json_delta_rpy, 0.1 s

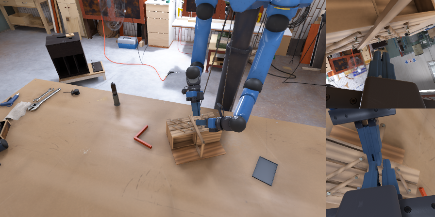R 609 49 219, 48 45 -76, 88 -26 40, 10. L 622 74 178, -5 -86 -50, 82 -32 48, 2. Base. Camera 1336 359 948, -60 -44 -67, -58 81 -1

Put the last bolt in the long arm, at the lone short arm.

{"left": {"position": {"x": 1.4, "y": -4.3, "z": 0.9}, "rotation": {"roll": -0.4, "pitch": 1.6, "yaw": 1.3}, "grip": 0.00}}
